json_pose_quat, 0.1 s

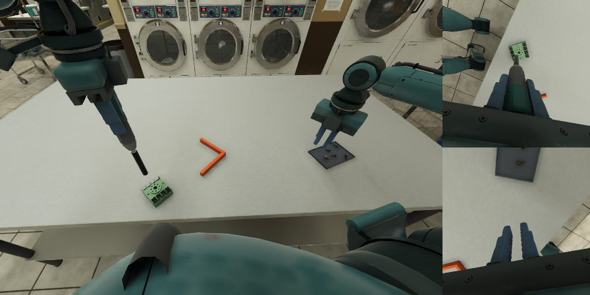R 365 -429 140, 0 1 -100, -88 -47 0, 15. L 419 88 297, 0 1 -100, 100 1 0, 28. Base. Head -17 46. Camera 106 -25 498, 66 -21 -72, -30 -95 0
{"right": {"position": [0.365, -0.429, 0.140], "rotation": [0.003, -0.858, 0.513, 0.001], "gripper": 0.015}, "left": {"position": [0.419, 0.088, 0.297], "rotation": [0.004, -0.704, -0.710, -0.001], "gripper": 0.028}, "base": [0.000, 0.000, 0.000], "head": [-0.305, 0.801]}

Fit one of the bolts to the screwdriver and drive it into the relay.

{"right": {"position": [0.367, -0.458, 0.132], "rotation": [0.003, -0.798, 0.602, 0.001], "gripper": 0.018}, "left": {"position": [0.414, 0.078, 0.297], "rotation": [0.003, -0.704, -0.710, -0.002], "gripper": 0.000}}
